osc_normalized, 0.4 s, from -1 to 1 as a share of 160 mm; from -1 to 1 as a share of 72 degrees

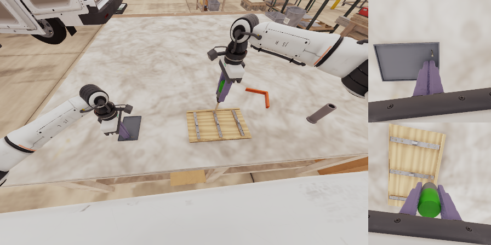R 545 -219 151, 1 2 -100, 100 -2 1, 37. L 460 245 15, 0 0 -100, -100 -7 0, 2. Base. Camera 140 -7 548, 56 -6 -82, -11 -99 0

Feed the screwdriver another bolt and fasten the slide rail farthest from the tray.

[0.000, 0.000, 0.021, 0.000, 0.000, 0.000, 0.57, 0.000, 0.000, 0.000, 0.000, 0.000, 0.000, 1.00, 0.000, 0.000, 0.000]
